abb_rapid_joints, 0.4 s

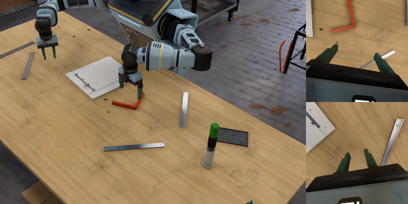R joints 101 58 -71 108 82 -95 -16, 493 -315 848, -1 0 -100, 89 -45 -1, 42. L joints 136 62 -100 116 -82 90 -127, 456 303 926, -1 -1 -100, 0 100 -1, 110. Torso joints 356. Base. Camera 1431 1329 2036, -57 -52 -64, -69 72 3
T_ROB_R: MoveAbsJ [101.5,58.3,-70.8,107.6,81.6,-95.4,-15.8], vmax, fine, tool0;
T_ROB_R: g_MoveTo 42.4;
T_ROB_L: MoveAbsJ [135.6,62.1,-99.7,116.0,-82.0,90.0,-126.6], vmax, fine, tool0;
T_ROB_L: g_MoveTo 110.0;
Set_torso [356.3];
Set_base [0.0,0.0,0.0];

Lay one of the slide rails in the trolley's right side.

T_ROB_R: MoveAbsJ [101.7,63.4,-69.9,95.5,82.0,-94.0,-23.8], vmax, fine, tool0;
T_ROB_R: g_MoveTo 52.4;
T_ROB_L: MoveAbsJ [133.9,65.5,-100.4,115.6,-84.4,89.4,-130.4], vmax, fine, tool0;
Set_torso [357.7];
